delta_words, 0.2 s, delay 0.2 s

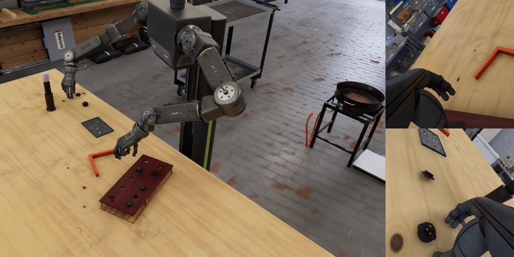R -587 1016 1714, 0 100 -1, -2 -1 -100, 46, tips 13 9 104, 20 68 105, 5 68 105, -8 34 56, -18 33 50. L -186 885 1067, 0 100 0, 96 0 27, 42, tips 12 -12 104, 20 -67 106, 5 -67 105, -8 -34 55, -17 -33 50. Base. Camera 1787, 4 57 82, 100 -8 0

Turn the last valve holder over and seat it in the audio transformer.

R right 1 up 7 near 1 tipaway 0 close 6t500504501i500498500m500498500r500500498l500501499 L right 0 close 1t501500500m500500501r500500500l500500500 B500500500
